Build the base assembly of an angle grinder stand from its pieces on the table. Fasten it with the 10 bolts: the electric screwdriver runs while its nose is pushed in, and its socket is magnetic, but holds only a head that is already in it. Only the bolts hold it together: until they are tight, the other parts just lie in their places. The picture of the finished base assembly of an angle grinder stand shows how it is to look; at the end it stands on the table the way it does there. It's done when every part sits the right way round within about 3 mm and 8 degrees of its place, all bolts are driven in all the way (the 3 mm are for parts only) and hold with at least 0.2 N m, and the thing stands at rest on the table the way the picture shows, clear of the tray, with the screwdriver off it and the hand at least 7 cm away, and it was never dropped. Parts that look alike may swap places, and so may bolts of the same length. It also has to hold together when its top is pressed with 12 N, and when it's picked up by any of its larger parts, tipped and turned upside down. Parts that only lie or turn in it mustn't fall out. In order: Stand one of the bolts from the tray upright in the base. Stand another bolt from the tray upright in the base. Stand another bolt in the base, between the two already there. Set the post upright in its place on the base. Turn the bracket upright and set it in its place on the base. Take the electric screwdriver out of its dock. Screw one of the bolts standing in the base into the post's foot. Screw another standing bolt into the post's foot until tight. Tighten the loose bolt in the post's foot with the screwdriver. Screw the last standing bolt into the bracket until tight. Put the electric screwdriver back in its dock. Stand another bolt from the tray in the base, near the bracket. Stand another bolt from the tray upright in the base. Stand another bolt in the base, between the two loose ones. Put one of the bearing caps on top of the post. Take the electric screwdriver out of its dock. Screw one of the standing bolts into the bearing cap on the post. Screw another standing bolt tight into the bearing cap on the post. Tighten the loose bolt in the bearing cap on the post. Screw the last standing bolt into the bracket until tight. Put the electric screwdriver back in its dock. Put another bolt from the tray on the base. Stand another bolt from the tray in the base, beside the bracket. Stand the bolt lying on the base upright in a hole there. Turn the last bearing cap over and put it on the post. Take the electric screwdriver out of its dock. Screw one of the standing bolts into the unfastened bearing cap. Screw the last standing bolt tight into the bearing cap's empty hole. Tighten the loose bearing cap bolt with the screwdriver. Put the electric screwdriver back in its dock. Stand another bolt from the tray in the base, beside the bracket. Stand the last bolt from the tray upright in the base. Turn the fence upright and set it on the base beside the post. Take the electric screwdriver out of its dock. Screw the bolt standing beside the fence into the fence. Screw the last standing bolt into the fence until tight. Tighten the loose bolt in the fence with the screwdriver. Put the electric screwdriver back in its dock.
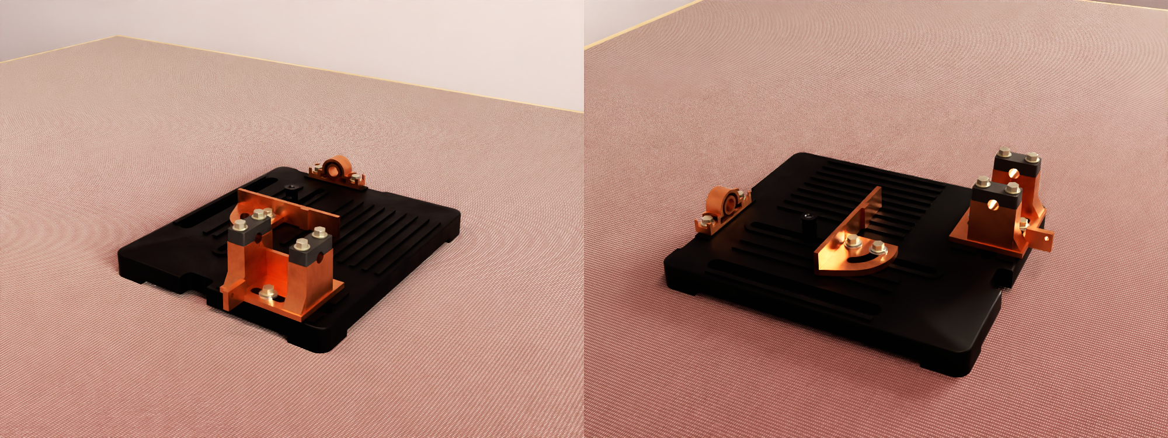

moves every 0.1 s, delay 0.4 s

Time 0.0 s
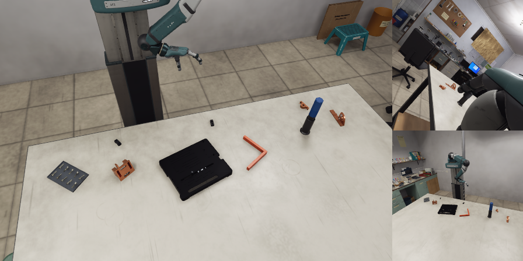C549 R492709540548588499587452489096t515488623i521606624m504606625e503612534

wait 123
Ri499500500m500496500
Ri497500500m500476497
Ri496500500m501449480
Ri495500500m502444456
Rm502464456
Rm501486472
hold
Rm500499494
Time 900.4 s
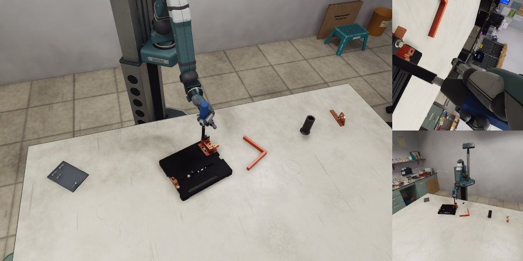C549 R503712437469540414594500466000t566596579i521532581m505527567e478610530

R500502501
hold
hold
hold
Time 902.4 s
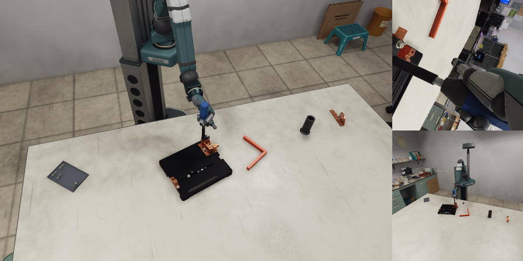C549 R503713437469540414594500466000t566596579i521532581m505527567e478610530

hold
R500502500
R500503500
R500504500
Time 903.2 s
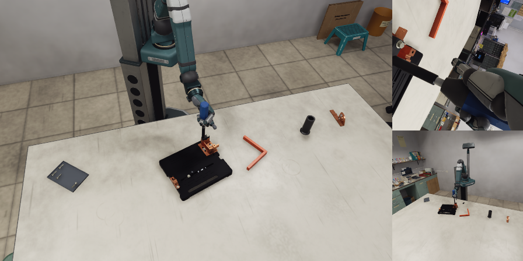C549 R503713437469540414594500466000t566596579i521532581m505527567e478610530

hold
R500503501
R500503501
hold
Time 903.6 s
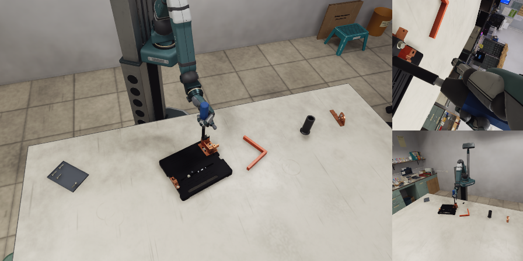C549 R503713437469540414594500466000t566596579i521532581m505527567e478610529

R500503500
R500504500
hold
hold
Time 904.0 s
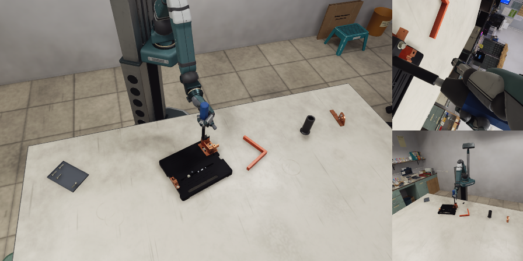C549 R503713437469540414594500466000t566596579i521532581m505527567e478610529

hold
R500503500
hold
R498504500i501500489
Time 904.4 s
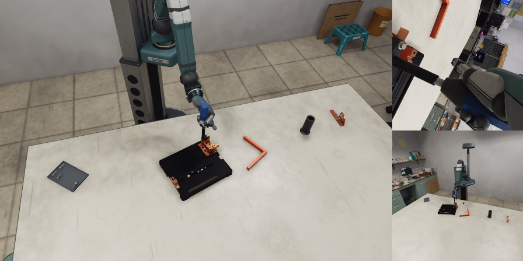C549 R504714437469540414594500466000t566596579i521532581m505528567e479611529

hold
hold
hold
hold
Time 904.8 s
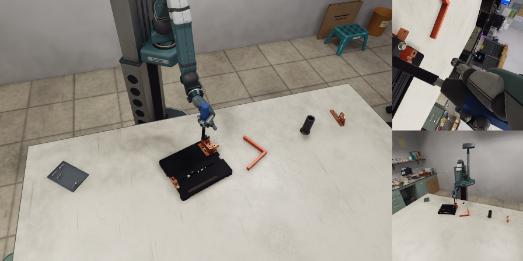C549 R504714437469540414594500466000t566595579i521532580m505527567e479611529

hold
hold
hold
hold
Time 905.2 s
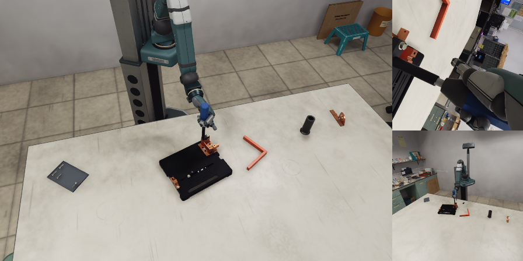C549 R504714437469541414594500466000t566595579i521532580m505527567e479611529

hold
hold
hold
hold
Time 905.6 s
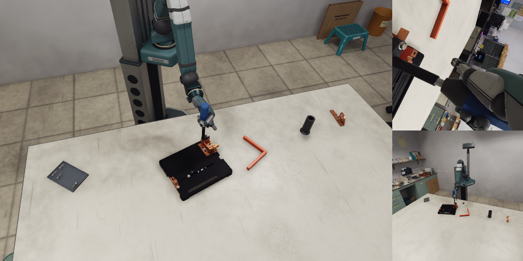C549 R504714437469541414594500466000t566595579i521532580m505527567e479611529

hold
hold
hold
hold
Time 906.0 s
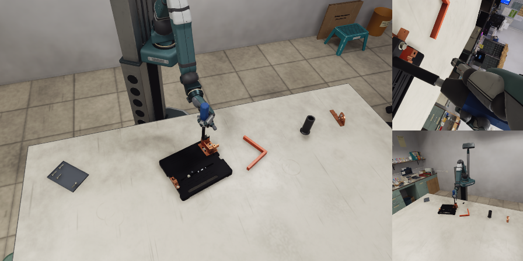C549 R504714437469541414594500466000t566595579i521532580m505527567e479611529

hold
hold
hold
hold
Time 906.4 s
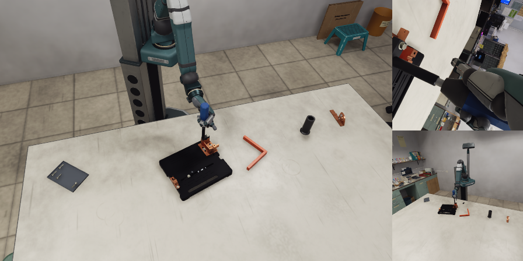C549 R504714437469541414594500466000t566595579i521532580m505527567e479611529

hold
hold
hold
hold
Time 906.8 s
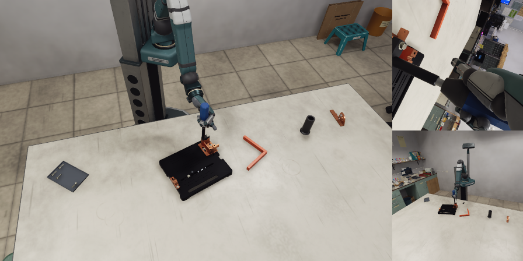C549 R504714437469541414594500466000t566595579i521532580m505527567e479611529

hold
hold
hold
R499502501
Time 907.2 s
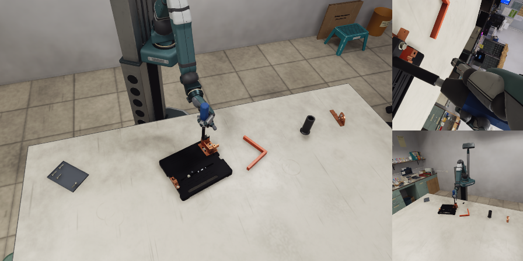C549 R504714437469541414594500466000t566595579i521532580m505527567e479611529

R499500501
R499497501
R499493501
R499488501
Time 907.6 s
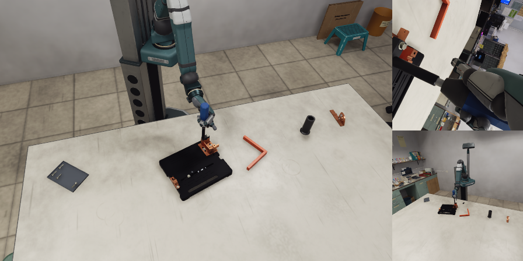C549 R504714437469541414594500466000t566595579i521532580m505527567e479611529

R499482501
R499483501
R500487500
R500493500
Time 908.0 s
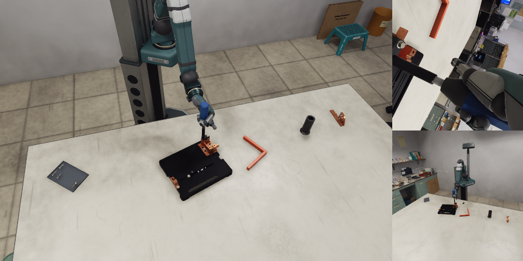C549 R503711437469540414594500466000t566595579i521532580m505527567e478609531

hold
hold
hold
hold
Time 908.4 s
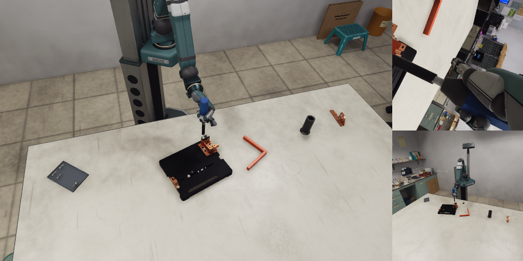C549 R503706437469540414594500466000t567595579i521532580m505527567e477606535

hold
hold
hold
hold
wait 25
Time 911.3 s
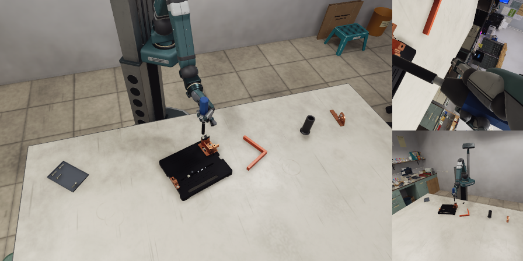C549 R503706437468540414594500466000t567595579i521532580m505527567e476606534

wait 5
R500499498
R498500493500501500500
R495501484500502500500
R492501473501503500500
R489501465501504500500
R487501460501505500500
R485501458500505499500
R483501457500505499500
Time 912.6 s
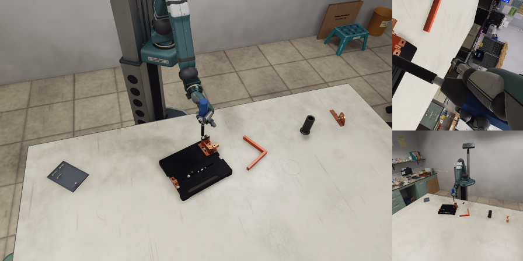C549 R501707432467540414593500464000t567595579i521532580m505527567e476609531

R481502457500505500500
R480503458501505500500
R482506463501504500500
R485510472500503500500
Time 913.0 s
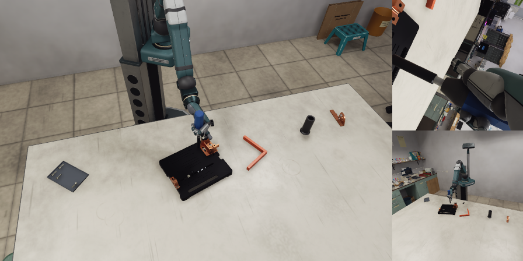C549 R495708415461540417591500458000t567595579i521532580m505527567e475615523

R490516482500502500500
R495520492
R499521498
R501516501
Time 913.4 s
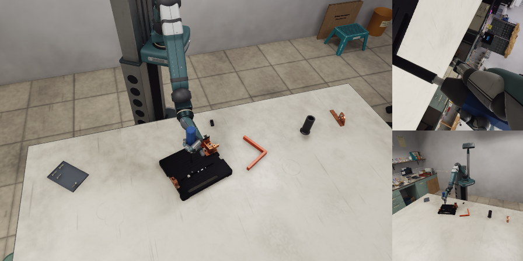C549 R487710399456540420588501452000t567595579i521532580m505527567e473624514

R502509501
hold
R501500501
hold
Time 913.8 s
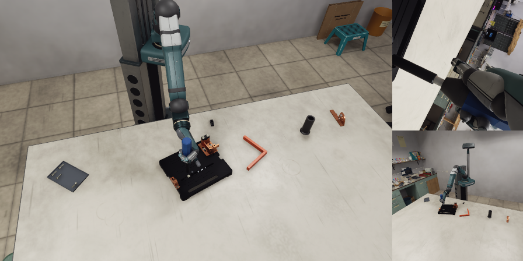C549 R485718396454540420587501451000t567595579i521532580m505527567e473630510

hold
hold
hold
hold
hold
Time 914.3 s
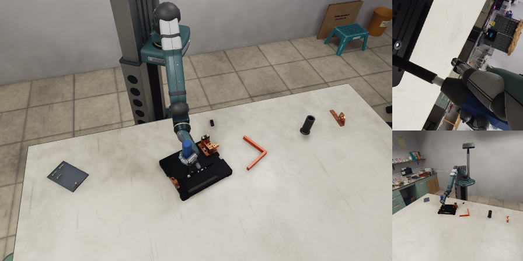C549 R485720396454540420587501451000t567595579i521532580m505527567e473630509

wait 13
R501501500500500499500
R501504500
R501506500
R501506501
R501504501
hold
hold
hold
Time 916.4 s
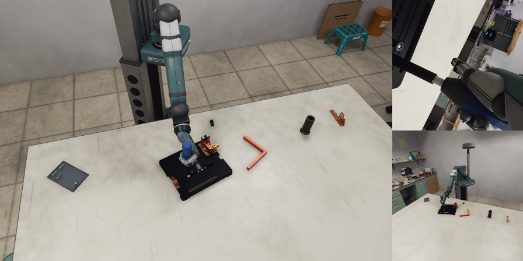C549 R485722396455540420587500451000t567595579i521532580m505527567e473632508

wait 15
R501500501
R502501501
R502502501
R502502501
R501503502
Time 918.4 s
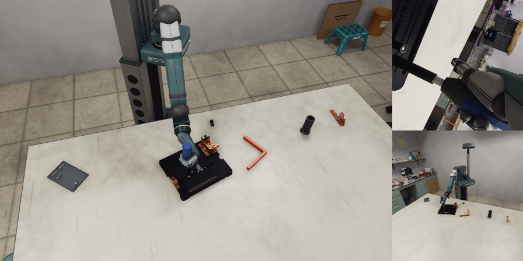C549 R485723396455540420587500451000t567595579i521532580m505527567e473632508

hold
R500502501
R499502500
R499504499
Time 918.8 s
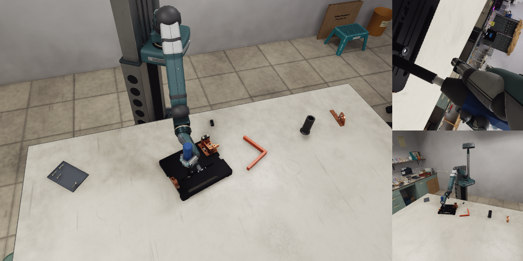C549 R486724396455540420587500451000t567595579i521532580m505527567e473633508

R499505499
hold
hold
R500500500
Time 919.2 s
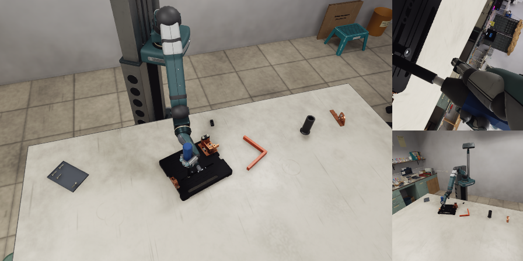C549 R485725396455540420587500451000t566596579i521532580m505527567e473634507

R500499501
hold
R500499500
hold
hold
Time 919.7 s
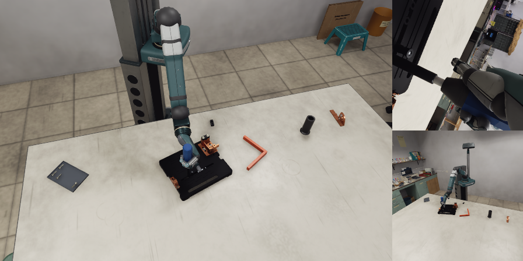C549 R485726396455540420587500451000t566596579i521532580m505527567e473634507

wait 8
R500498500
R500494500
R500489500
R501484501
R501481501
R501479500
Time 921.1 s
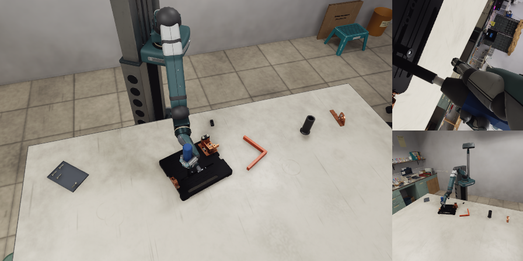C549 R485725396455540420587500451000t566595579i521532580m505527567e473633507

R500482500
R500489500
hold
hold
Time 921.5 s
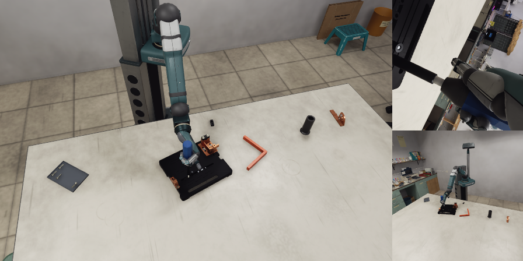C549 R485719396455540420587500451000t566595579i521532580m505527567e473629510

hold
hold
hold
hold
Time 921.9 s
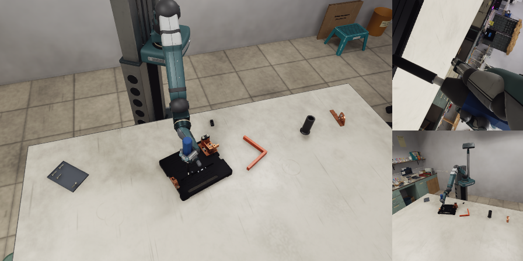C549 R485716396455540420587500451000t566595579i521532580m505527567e473628511

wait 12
R500495501
R500490501
R494486500500501499500
R486484499501502499500
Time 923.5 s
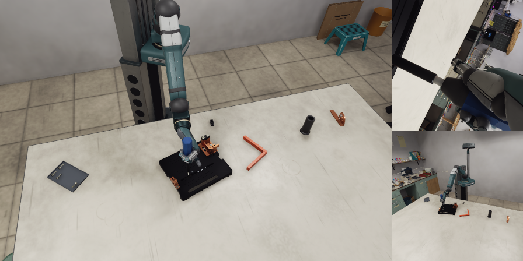C549 R485716396455540420587500451000t566595579i521532580m505527567e473628511

R474488496501504500500
R465493494501506500500
R465503494501506500500
R472508495500505500500
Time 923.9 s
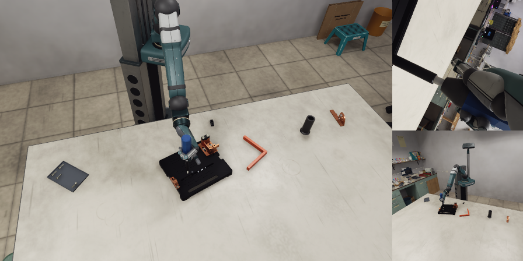C549 R483711395454540421586500449000t566595579i521532580m505527567e471625513

R483510497
R492509499
R498506501
hold
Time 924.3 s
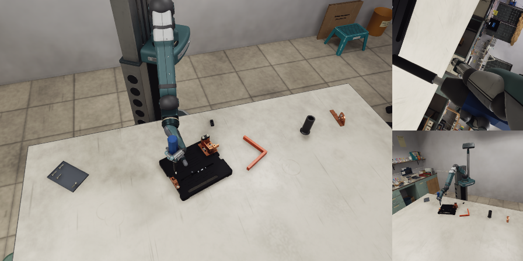C549 R469712393448540424582500443000t566595579i521532580m505527567e467626512

hold
hold
R501499500
hold
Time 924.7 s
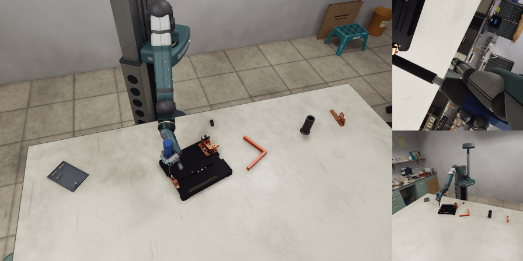C549 R467714393447539425582500442000t566595579i521532580m505527567e466628510

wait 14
R501501501
R501505501
R501508501
R501508501
R501506501
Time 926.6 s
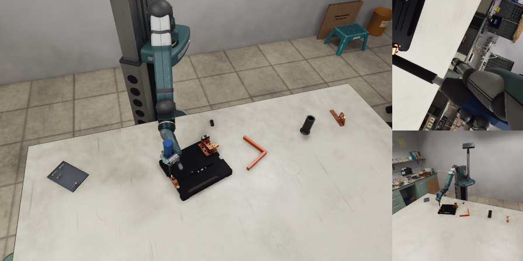C549 R467715393447539425582500443000t566595579i521532580m505527567e466628510

hold
hold
hold
hold
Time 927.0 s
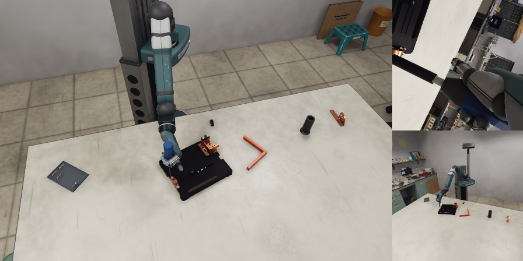C549 R467718393447540425582500443000t566595579i521532580m505527567e466630509

hold
hold
hold
hold
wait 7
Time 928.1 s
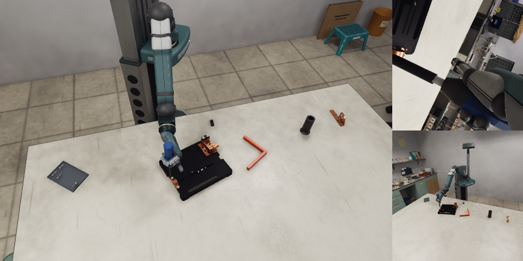C549 R467718393447539425582500443000t566595579i521532580m505527567e466630509

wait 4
R501500500
R501501500
R501502500
R501502500
R501502500
hold
hold
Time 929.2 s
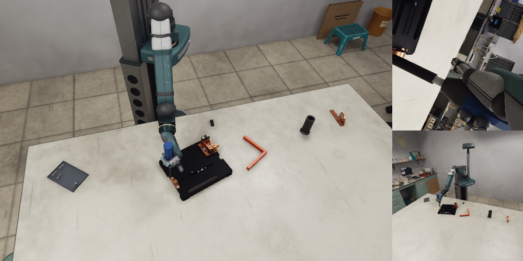C549 R468719393447540425582500443000t566595579i521532580m505527567e466630508

hold
hold
hold
hold
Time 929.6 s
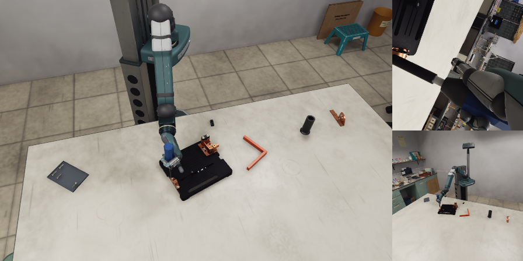C549 R468720393447540425582500443000t566595579i521532580m505527567e466631508

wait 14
R500500501
hold
R501501501
R501502501
R501502501
R501501501
R501500501
hold
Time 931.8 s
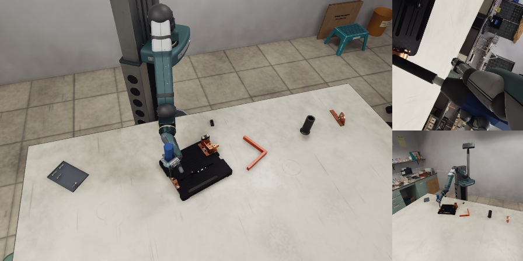C549 R468720393447539425582500443000t566595579i521532580m505527567e466631508

hold
hold
hold
hold
hold
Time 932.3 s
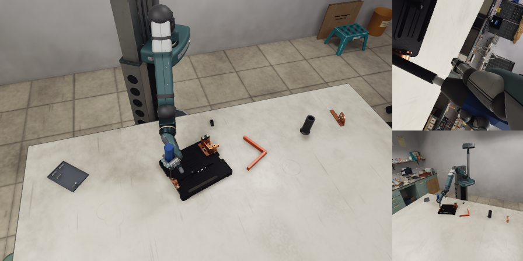C549 R468721393447539425582500443000t566595579i521532580m505527567e466632508

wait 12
R500500500
R501503500
R501504501
R501503501
R500500500
R500499499
hold
R500500501
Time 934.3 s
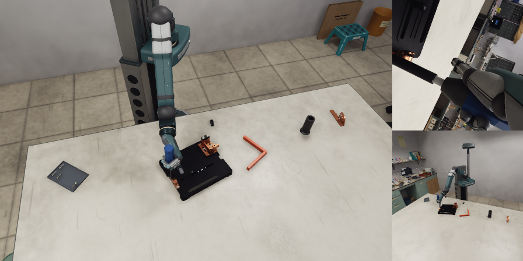C549 R468723393447540425582500443000t566595579i521532580m505527567e466633507

hold
R501500500
hold
R501501500
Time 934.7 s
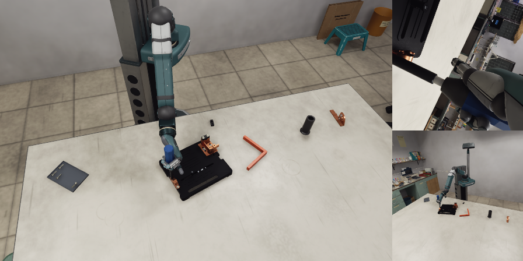C549 R468723393447540425582500443000t566596579i521532580m505527567e466633507

hold
hold
hold
hold
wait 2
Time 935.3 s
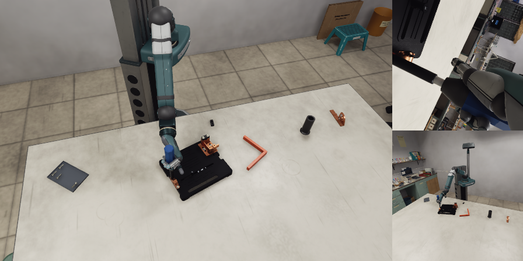C549 R468723393447540425582500443000t566596579i521532580m505527567e466633507

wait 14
R500502500
R499503500
R499504500
hold
hold
R499503500
R499504500
hold
